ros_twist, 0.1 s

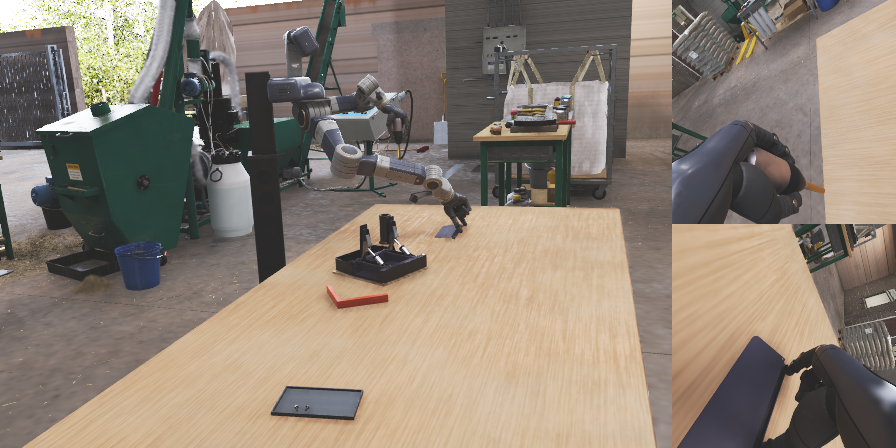R 566 -393 13, 38 -19 -91, 46 89 0, 58, tips 12 -3 124, 14 96 125, 7 44 72, -10 41 64, -21 39 59. L 440 46 301, 0 0 -100, -100 0 0, 27, tips 14 -23 124, 24 -66 126, 7 -66 126, -10 -43 56, -22 -42 51. Base. Camera -86 -2550 580, 9 97 -23, 99 -11 -6

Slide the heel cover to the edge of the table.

right_twist: {linear: {x: -0.096, y: 0.050, z: 0.004}, angular: {x: 0.00, y: 0.00, z: 0.00}}
right_gripper: {position: 0.058}
right_thumb: {thumb_x: 0.000, thumb_y: 0.000, thumb_z: 0.000}
right_index: {index_x: 0.000, index_y: 0.000, index_z: 0.000}
right_middle: {middle_x: 0.000, middle_y: 0.000, middle_z: 0.000}
right_ring: {ring_x: 0.000, ring_y: 0.000, ring_z: 0.000}
right_little: {little_x: 0.000, little_y: 0.000, little_z: 0.000}
left_twist: {linear: {x: 0.000, y: 0.000, z: 0.000}, angular: {x: 0.00, y: 0.00, z: 0.00}}
left_gripper: {position: 0.012}
left_thumb: {thumb_x: 0.000, thumb_y: 0.000, thumb_z: 0.000}
left_index: {index_x: 0.000, index_y: 0.000, index_z: 0.000}
left_middle: {middle_x: 0.000, middle_y: 0.000, middle_z: 0.000}
left_ring: {ring_x: 0.000, ring_y: 0.000, ring_z: 0.000}
left_little: {little_x: 0.000, little_y: 0.000, little_z: 0.000}
cmd_vel: {linear: {x: 0.000, y: 0.000}, angular: {z: 0.00}}
